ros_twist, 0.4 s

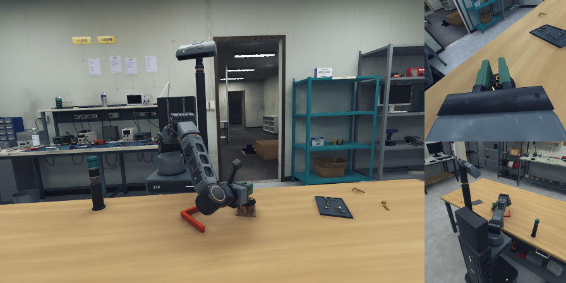R 419 375 87, -78 62 -13, 62 78 -1, 15. Base. Camera 1129 316 369, -99 -8 -15, -8 100 -4

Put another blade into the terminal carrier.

twist: {linear: {x: 0.011, y: -0.013, z: 0.147}, angular: {x: -0.20, y: -0.52, z: 0.05}}
gripper: {position: 0.020}
cmd_vel: {linear: {x: 0.000, y: 0.000}, angular: {z: 0.000}}
